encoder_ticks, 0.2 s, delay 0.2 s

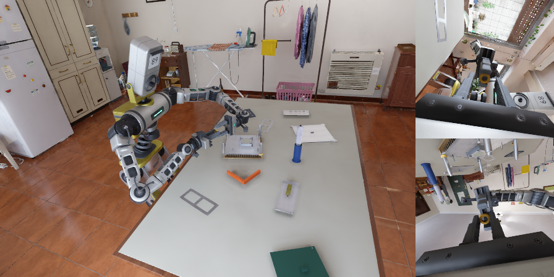R joints 37 33 -61 124 -155 19 24, 395 81 235, 42 91 0, -91 42 0, 23. L joints 76 49 -93 83 -5 80 -15, 403 100 236, -43 -90 1, 0 1 100, 46. Torso joints 367. Base. Camera 852 -927 873, -38 76 -52, 91 39 -9
2464,2422,1358,3462,290,2270,2316,23,2915,2605,986,2996,1995,2956,1877,46,367,0,0,2048

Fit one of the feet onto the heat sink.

2465,2422,1358,3462,290,2270,2317,10,2914,2603,987,3006,1994,2945,1878,10,367,0,0,2048
